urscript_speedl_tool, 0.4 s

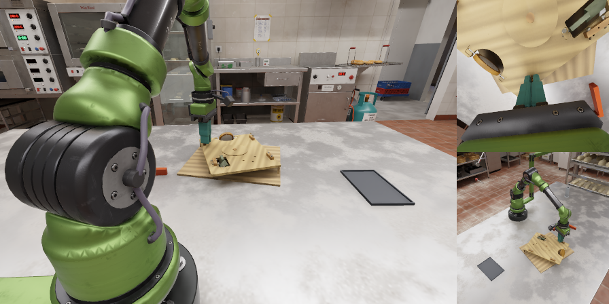R -77 256 647, 0 100 0, -28 0 -96, 5. Camera 314, -1 43 90, 100 1 0

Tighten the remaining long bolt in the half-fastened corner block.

speedl(in_tool([-0.004, 0.008, -0.001, 0.00, 0.02, 1.43]), a=5)
rq_move(238)
